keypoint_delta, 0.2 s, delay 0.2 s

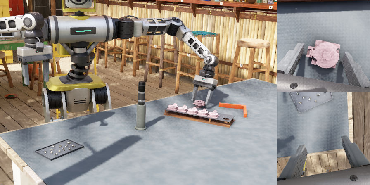R -362 341 1274, 1 100 0, -76 0 -65, 64. L 322 552 1732, -24 94 -25, -73 0 69, 71. Base. Camera 589, 1 29 96, 100 -2 0

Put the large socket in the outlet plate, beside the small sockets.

R500500500 L501501499527500473469500527 B500500500
